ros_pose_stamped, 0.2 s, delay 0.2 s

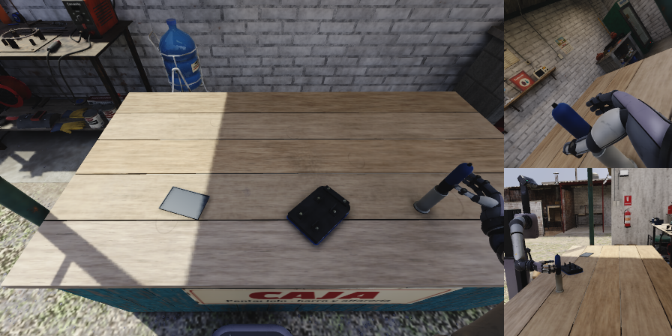R 488 -597 171, 87 50 2, 50 -86 -9, 70, tips 12 -2 104, 17 81 105, 3 81 105, -10 81 102. Base. Head 0 50. Camera 127 -3 663, 64 0 -77, 0 -100 0
pose: {position: {x: 0.4877, y: -0.5970, z: 0.1708}, orientation: {x: -0.683, y: -0.151, z: -0.682, w: 0.214}}
gripper: {position: 0.0699}
thumb: {thumb_x: 0.0122, thumb_y: -0.0017, thumb_z: 0.1042}
index: {index_x: 0.0173, index_y: 0.0807, index_z: 0.1052}
middle: {middle_x: 0.0030, middle_y: 0.0807, middle_z: 0.1049}
ring: {ring_x: -0.0105, ring_y: 0.0813, ring_z: 0.1021}
base: {forward: 0.0000, left: 0.0000, turn_left: 0.000}
head: {pan: -0.001, tilt: 0.871}

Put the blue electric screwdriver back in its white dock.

pose: {position: {x: 0.4627, y: -0.6125, z: 0.1699}, orientation: {x: -0.682, y: -0.151, z: -0.683, w: 0.214}}
gripper: {position: 0.0696}
thumb: {thumb_x: 0.0123, thumb_y: -0.0017, thumb_z: 0.1042}
index: {index_x: 0.0173, index_y: 0.0809, index_z: 0.1051}
middle: {middle_x: 0.0030, middle_y: 0.0801, middle_z: 0.1049}
ring: {ring_x: -0.0104, ring_y: 0.0811, ring_z: 0.1026}
base: {forward: 0.0000, left: 0.0001, turn_left: 0.000}
